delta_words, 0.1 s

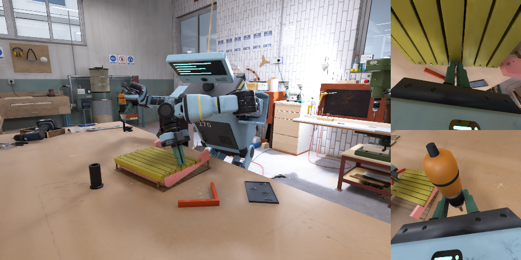R -397 164 1206, -18 57 -81, -98 -1 21, 35. L -58 314 835, 26 91 -32, 80 -2 60, 6. Base. Camera 1153, 0 22 98, 100 0 0

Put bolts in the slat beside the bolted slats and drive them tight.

R up 1 tipaway 0 close 35 L right 0 close 6
